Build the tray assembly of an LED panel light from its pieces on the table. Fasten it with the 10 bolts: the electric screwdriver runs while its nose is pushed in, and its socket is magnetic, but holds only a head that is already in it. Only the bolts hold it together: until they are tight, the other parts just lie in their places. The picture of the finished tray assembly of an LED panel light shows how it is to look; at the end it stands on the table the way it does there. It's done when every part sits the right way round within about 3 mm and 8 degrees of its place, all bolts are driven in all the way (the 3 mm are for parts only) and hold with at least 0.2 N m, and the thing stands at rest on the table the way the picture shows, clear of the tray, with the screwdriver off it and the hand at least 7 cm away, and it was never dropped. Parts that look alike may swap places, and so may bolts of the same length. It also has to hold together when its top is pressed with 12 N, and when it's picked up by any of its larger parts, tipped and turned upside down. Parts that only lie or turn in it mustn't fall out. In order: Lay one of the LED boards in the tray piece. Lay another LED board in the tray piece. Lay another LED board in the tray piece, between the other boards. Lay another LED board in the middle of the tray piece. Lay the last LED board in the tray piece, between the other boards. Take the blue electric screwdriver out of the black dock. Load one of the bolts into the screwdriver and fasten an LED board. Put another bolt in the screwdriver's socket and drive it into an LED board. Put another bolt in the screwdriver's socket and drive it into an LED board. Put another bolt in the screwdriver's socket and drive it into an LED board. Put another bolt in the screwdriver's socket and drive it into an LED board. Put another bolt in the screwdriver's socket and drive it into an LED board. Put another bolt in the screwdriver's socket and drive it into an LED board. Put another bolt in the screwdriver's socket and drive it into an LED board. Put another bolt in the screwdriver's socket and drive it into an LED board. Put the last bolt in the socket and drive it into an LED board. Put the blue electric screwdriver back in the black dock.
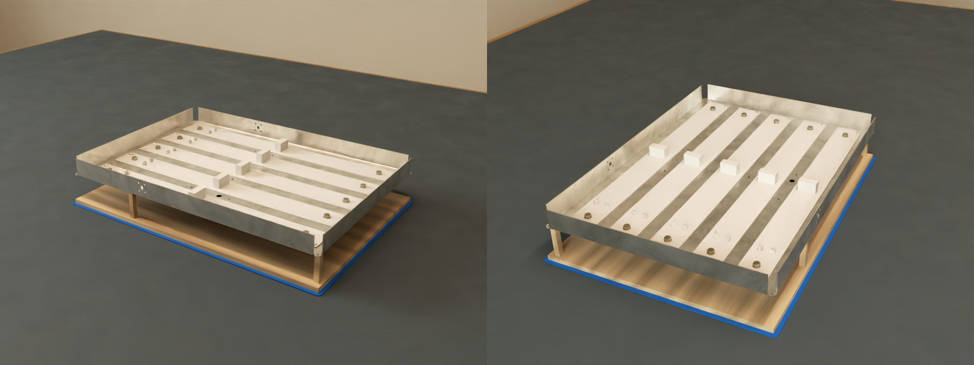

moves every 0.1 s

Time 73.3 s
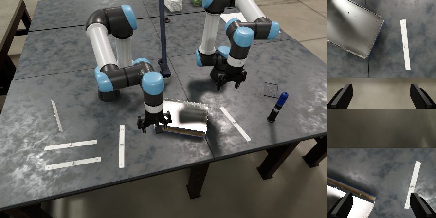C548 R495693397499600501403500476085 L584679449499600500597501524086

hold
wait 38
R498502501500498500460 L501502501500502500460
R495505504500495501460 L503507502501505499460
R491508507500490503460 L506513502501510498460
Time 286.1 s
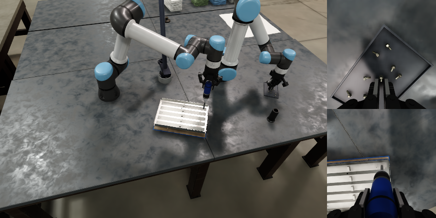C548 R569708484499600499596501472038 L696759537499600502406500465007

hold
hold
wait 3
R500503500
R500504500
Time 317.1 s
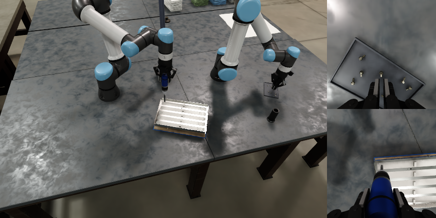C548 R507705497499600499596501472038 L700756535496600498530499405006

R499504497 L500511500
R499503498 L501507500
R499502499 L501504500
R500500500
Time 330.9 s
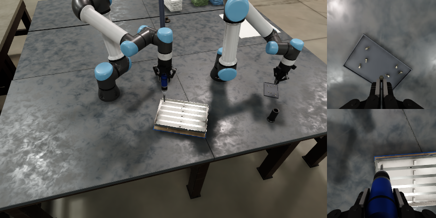C548 R507702496499600499596501472038 L698740534496600498534500406002

R509466496500503500500 L473479478505480511500
R520474491500507500500 L468491473507476512500
R531485486500510500500 L466502471508475512500
R539493482501512500500 L465507471509475512500
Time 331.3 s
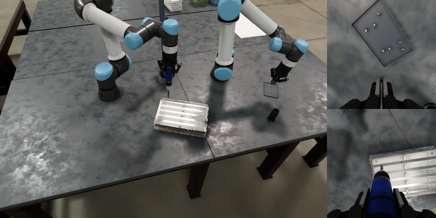C548 R515692492499600499593501463038 L685735523480598504562516423002

R546496480500514500500 L465507471510475512500
R548498480500515500500 L466506472511475511500
R549497479500515499500 L466506472512475511500
R549497479500515499500 L466506472513476511500
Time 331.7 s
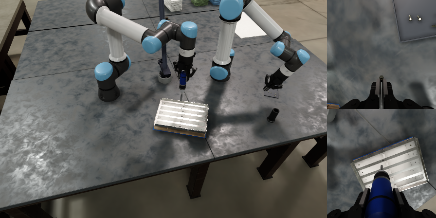C548 R535690483498600499582501443038 L670737511463592510581538455002

R548499480500516499500 L466507473514477510500
R549499479500516499500 L466506472515477510500
R549497479500515499500 L465506471516478510500
R547497480500515499500 L465505471517479509500
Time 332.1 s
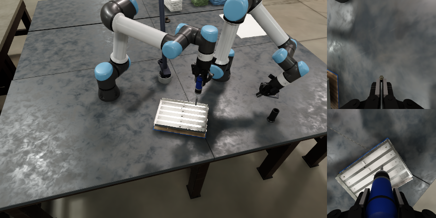C548 R557690474497600500567502426038 L655740499446583515583555495002

R547497481500515499500 L466505472518479508500
R548498481500515499500 L466505471519479508500
R548498480500516500500 L466505471519480509500
R547497480500516500500 L466505472520482508500
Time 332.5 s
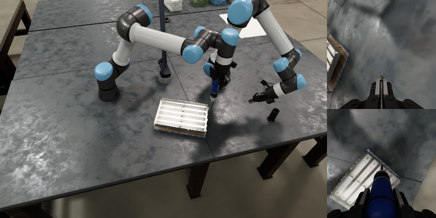C548 R578689465497600500547501412038 L640742487433572519573559535002

R547497480500515499500 L465506472522482508500
R541497483499512499500 L466507472522483508500
R535499485500511499500 L467507470523483508500
R526505489500508499500 L467506469525484507500
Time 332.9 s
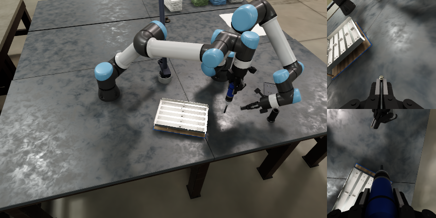C548 R596688457497600500529501404038 L625744474421557523554547570002

R516511493500505500500 L467506470525486507500
R509512497 L467506470525487507500
R503510499 L469505472524488506500
R500505500 L473503477521491505500
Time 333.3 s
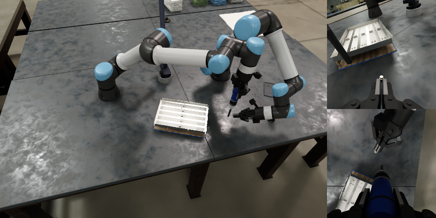C548 R600694456497600500524501403038 L611746461412541525536521591002

R500503500 L478503482517493505500
L484503486512495504500
L489503490509496502500
L493502493506497501500
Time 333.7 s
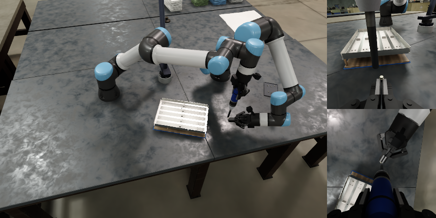C548 R600695456497600500524500403038 L605747456409532526529505596002

L495502495504499501500
L497501498
hold
L500500500500499500500
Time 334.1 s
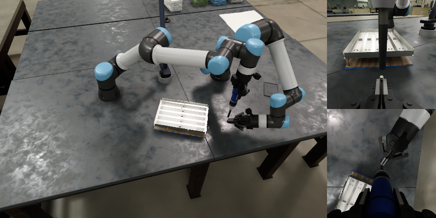C548 R600695456497600500524500403038 L603747454408530526528500596002

hold
hold
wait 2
R500499500
R500503499
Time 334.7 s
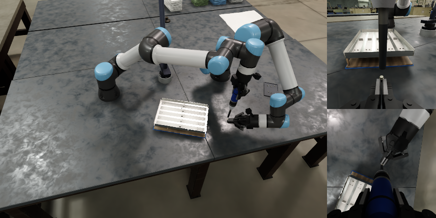C548 R600695455497600500524500403038 L603747454408530526527500596002

R500507499
R500507499
R500505500
R500505500
